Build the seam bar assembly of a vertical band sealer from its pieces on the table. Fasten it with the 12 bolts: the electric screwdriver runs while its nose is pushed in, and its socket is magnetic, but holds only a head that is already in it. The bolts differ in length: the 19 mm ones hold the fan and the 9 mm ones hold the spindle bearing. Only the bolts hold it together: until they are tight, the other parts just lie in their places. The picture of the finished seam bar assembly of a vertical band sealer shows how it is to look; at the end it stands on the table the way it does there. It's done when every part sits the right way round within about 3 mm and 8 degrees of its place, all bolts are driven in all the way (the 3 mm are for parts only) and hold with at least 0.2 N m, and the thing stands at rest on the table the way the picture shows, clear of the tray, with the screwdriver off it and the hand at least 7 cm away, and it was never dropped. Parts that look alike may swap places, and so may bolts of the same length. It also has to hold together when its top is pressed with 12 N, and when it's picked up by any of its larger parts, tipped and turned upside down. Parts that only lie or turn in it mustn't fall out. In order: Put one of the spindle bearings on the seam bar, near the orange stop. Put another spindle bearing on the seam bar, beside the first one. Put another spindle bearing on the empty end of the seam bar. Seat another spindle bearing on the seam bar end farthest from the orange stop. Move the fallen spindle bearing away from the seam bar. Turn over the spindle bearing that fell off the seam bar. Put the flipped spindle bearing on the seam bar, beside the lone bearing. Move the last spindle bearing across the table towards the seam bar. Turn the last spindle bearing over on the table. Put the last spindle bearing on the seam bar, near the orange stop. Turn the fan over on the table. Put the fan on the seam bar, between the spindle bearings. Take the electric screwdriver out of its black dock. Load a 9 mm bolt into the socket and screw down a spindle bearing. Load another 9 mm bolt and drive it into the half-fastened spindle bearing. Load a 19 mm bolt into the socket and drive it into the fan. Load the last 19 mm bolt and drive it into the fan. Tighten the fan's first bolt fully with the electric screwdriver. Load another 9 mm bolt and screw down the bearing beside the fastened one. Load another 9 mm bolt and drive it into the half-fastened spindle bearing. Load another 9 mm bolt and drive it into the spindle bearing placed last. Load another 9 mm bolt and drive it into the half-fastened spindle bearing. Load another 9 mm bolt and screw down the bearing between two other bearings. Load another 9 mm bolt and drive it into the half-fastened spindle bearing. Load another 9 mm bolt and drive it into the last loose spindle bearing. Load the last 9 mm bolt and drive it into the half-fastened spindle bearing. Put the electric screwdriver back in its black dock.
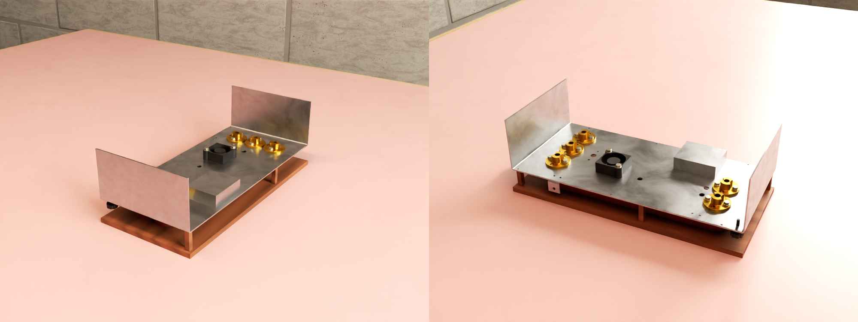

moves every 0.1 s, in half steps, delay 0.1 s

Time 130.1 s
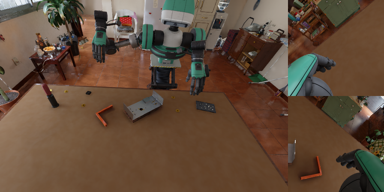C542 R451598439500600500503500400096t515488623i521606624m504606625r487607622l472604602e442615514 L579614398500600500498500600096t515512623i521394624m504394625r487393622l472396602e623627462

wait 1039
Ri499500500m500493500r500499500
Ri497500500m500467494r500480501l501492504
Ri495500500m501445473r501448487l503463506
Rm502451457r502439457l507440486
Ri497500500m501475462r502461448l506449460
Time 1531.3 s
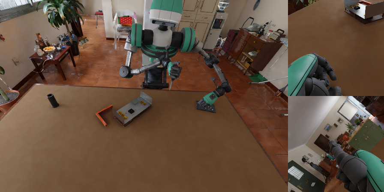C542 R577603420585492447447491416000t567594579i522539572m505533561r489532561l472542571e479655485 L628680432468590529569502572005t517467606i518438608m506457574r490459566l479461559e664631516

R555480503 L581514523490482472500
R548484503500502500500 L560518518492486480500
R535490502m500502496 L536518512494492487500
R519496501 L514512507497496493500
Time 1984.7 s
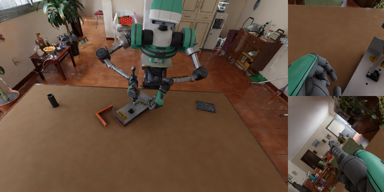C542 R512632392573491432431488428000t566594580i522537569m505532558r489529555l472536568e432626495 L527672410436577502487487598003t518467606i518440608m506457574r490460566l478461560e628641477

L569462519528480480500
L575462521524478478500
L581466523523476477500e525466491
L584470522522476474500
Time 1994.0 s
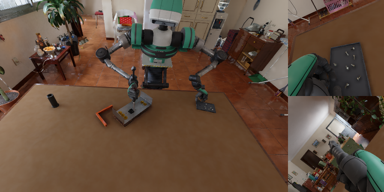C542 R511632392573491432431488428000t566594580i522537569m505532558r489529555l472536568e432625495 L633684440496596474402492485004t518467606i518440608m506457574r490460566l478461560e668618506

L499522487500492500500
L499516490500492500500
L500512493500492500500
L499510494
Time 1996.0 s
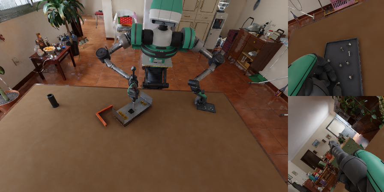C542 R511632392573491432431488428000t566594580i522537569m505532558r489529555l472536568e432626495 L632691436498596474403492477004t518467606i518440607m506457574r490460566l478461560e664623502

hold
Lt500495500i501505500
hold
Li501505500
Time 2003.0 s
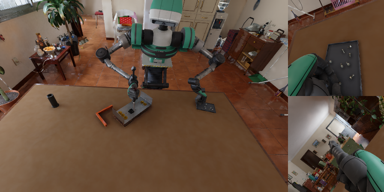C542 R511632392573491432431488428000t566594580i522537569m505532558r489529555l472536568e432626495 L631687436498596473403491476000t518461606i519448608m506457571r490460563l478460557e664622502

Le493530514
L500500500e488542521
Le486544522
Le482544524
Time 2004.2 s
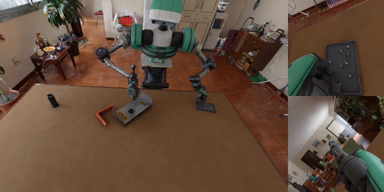C542 R511627392573491432431488428000t566594580i522537569m505532558r489529555l472536568e431624495 L629683436489596474403484484000t518461606i519448608m506457571r490460563l478460557e658639512

R506462502 L479480498497528529500
R516464506499498502500 L478482497499530531500
R527468510 L478482497499530531500
R541472515502496501500e507496483 L478482497496528528500
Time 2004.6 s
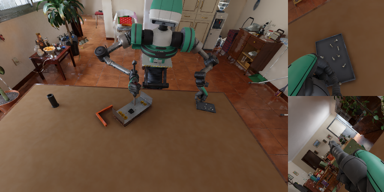C542 R513621393573491432432488428000t566594580i522537569m505532558r489529555l472536568e431622495 L624679436465591477407465504000t518461606i519448608m506457571r490460563l478460557e663633518

R548474518502494501500 L478482497491528528500e514482533
R553476518500494500500 L478484497490528529500
R554476519500494500500 L478484497489528531500
R554474519502494501500 L476484496487526530500
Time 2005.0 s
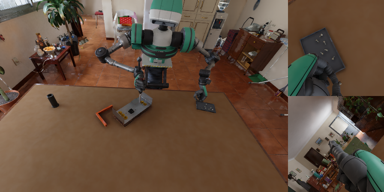C542 R523616396575491435434488426000t566594580i522537569m505532558r489529555l472536568e433623491 L619676435443580481418448523000t518461606i519448608m506457571r490460563l478460557e666629523

R553474518502494501500 L476484496488526528500
R550476519500494500500 L474484495484524528500
R552476520500494500500 L473484494481524528500
R552476520499494502500 L471486497478522529500
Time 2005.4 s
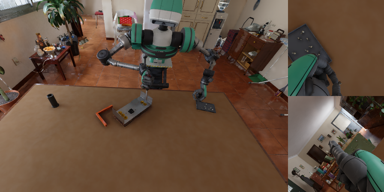C542 R532611400578491438437488423000t566594580i522537569m505532558r489529555l472536568e437625486 L614672434428568485433437540000t518461606i519448608m506457571r490460563l478460557e667627529

R552476520 L471488497477520528500
R553480521502494501500e530504469 L471488497477518528500
R554480519502494501500 L470486495475518527500
R554482519500494500500 L469486496473516526500
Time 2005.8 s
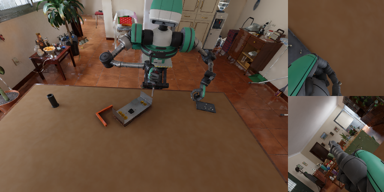C542 R544607405580491441440488420000t566594580i522537569m505532558r489529555l472536568e443627481 L606669433413548488455434561000t518461606i519448608m506457571r490460563l478460557e664632535

R554482519500494500500 L469488496471514526500
R556484520 L466488497469510525500
R556486518501494503500 L463486497467510524500
R556488520501494503500e539504473 L462486496467508524500
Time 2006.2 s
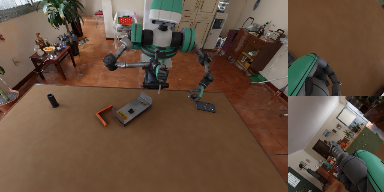C542 R556603409582491444443488419000t566594580i522537569m505532558r489529555l472536568e450629475 L599665432405530488472442577000t518461606i519448608m506457571r490460563l478460557e659639540

R555490522500494500500 L462488496467504524500
R555490522500494500500 L462490496466500523500
R554492519 L462490496465498520500
R555492522502494501500e544502477 L461490493463496519500
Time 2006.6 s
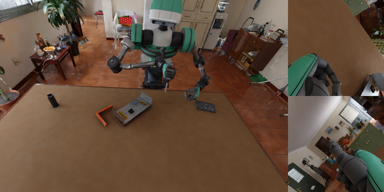C542 R567602413585491447447488416000t566594580i522537569m505532558r489529555l472536568e459631470 L592663431402512486482459589000t518461606i519448608m506457571r490460563l478460557e649648543

R555494522502494501500 L459488492463494519500
R553492521502494501500 L459488492465492517500
R554490519499494502500 L458488494464488515500
R553490521 L460488495464484515500
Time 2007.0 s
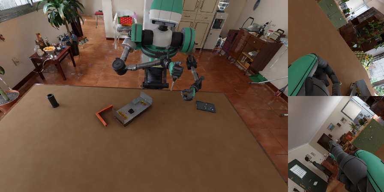C542 R577601416586491450449488415000t566594580i522537569m505532558r489529555l472536568e468632466 L585660429402497482483477596000t518461606i519448608m506457571r490460563l478460557e634658546

R549492520500496500500e545498487 L461488493465482513500e408526511
R543492519502496501500 L463488495465482513500e422516506
R534494513502496501500 L463488495466482511500e425512501
R522504507 L473492497477486509500
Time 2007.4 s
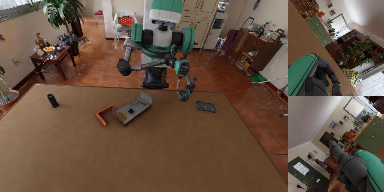C542 R588599421588491453452488413000t566594580i522537569m505532558r489529555l472536568e477632464 L576657427406481472471502596000t518461606i519448608m506457571r490460563l478460557e616664548

R508518503 L486496500489494505500e474504500
R500526500
R499526502 L502500501
R500520500
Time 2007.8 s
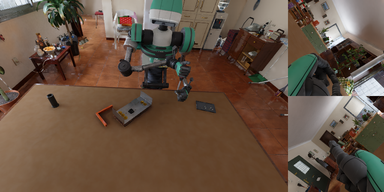C542 R589602421588491454453488413000t566594580i522537569m505532558r489529555l472536568e479633464 L574656427408476469467508594000t518461606i519448608m506457571r490460563l478460557e609665548

R500514500
R500510500
R500508500
hold
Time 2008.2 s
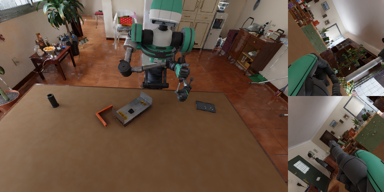C542 R589606421588491454453488413000t566594580i522537569m505532558r489529555l472536568e479635465 L574656427408476469467508594000t518461606i519448608m506457571r490460563l478460557e609665548

hold
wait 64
L502498501499498497500t500497498i501503498
L502498504502492494500t500495497i501505497m500500497r500499498l500500498
L502496504503490492500r500500497e519494515
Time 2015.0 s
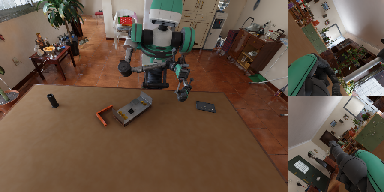C542 R589606421588491454453488413000t566594580i522537569m505532558r489529555l472536568e479635466 L574656427408476469466508594000t518461606i519448608m506457571r490460563l478460557e609665548

L501494503502494494500m500500497r500500497l501499498
Lm500500497r500499497l501499498e525496502
L500496500m500500497r500499497l500499498
L499496502m500500497l500500498e519496501
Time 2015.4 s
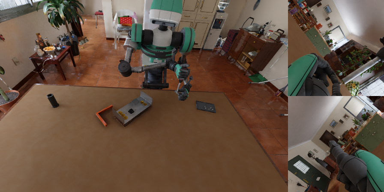C542 R589606421588491454453488413000t566594580i522537569m505532558r489529555l472536568e479635465 L574655427408480465463508592000t518461606i519448608m507457567r490459560l479459555e612664550

L499494502m500499498r500499498l500500498
L500494500m500499498l500499498e517496499
L500494500m500499499
Lm500499499r499499499
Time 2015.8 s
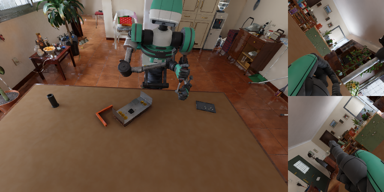C542 R590606421588491454453488413000t566594580i522537569m505532558r489529555l472536568e479635466 L574654427408480465463508592000t518461606i519448608m507456564r490458557l478459552e615663550

L500498500
L500498500500496500500
L499498502500490500500
L499498502500486500500
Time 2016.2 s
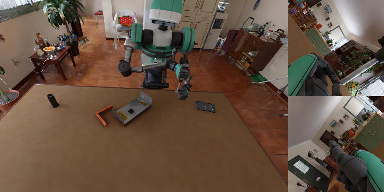C542 R590606421588491454453488413000t566594580i522537569m505532558r489529555l472536568e479635466 L574654427409480464462508592000t518461606i519448608m507455563r490457556l478458551e616663550

L497496501e490500508
L498498499500500500500
L500498500500510500500
L502500501500518500500
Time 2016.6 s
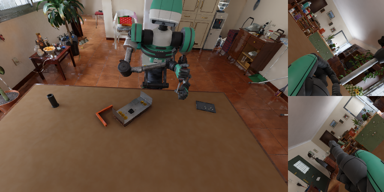C542 R589606421588491454453488413000t566594580i522537569m505532558r489529555l472536568e479635466 L574654427411480459457508590000t518461606i519448608m507455563r489457556l478458551e614663551

L502500501500520500500
L504500501500516500500
L504498501500510500500
L503498502500500500500
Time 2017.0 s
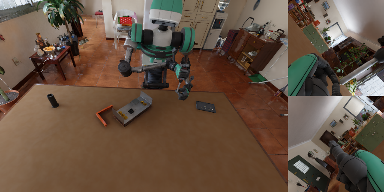C542 R590606421588492454453488413000t566594580i522537569m505532558r489529555l472536568e479635466 L574654427407480470468508594000t518461606i519448608m507455563r489457556l478458551e620663548

L501498503500490500500
L497498501500486500500
Lt501495498
hold
